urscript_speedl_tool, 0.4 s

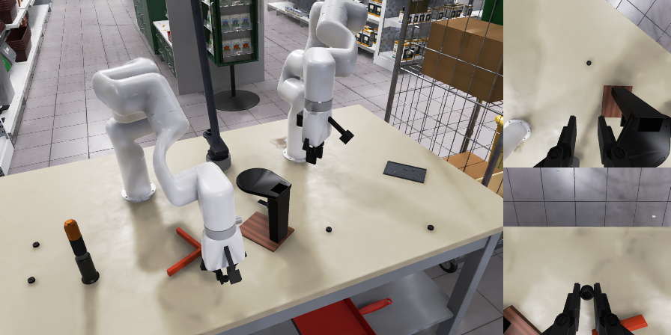R -89 771 672, 0 100 0, -93 0 -36, 18. L 169 590 959, 0 100 1, -59 1 -81, 29. Camera 856, -1 55 83, 100 3 0

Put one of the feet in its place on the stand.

speedl(in_tool([-0.102, -0.074, -0.165, 0.00, 0.00, 0.00]), a=5) # right
rq_move(220) # right
speedl(in_tool([0.034, 0.006, 0.082, 0.00, 0.00, -1.26]), a=5) # left
rq_move(169) # left
